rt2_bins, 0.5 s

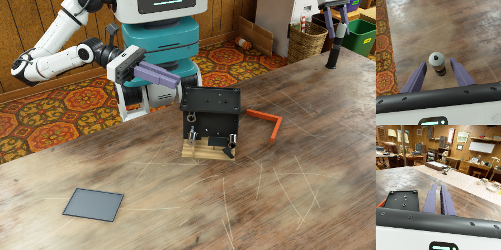R 499 -109 315, 70 70 -16, 70 -71 0, 12. L 159 772 159, 58 0 -82, 0 -100 0, 66. Base. Camera 1245 -359 798, -73 28 -63, 37 93 -1

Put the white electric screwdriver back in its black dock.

0 128 128 128 128 128 128 232 99 128 158 128 128 128 124 128 128 128
